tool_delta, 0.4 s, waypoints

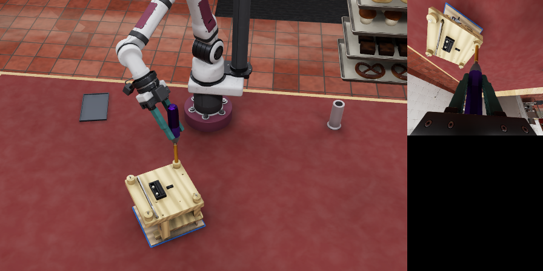R -89 959 997, 46 82 -35, 61 0 80, 29. Camera 1224, -1 70 71, 100 1 0

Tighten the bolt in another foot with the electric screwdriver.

R480487459500500499471
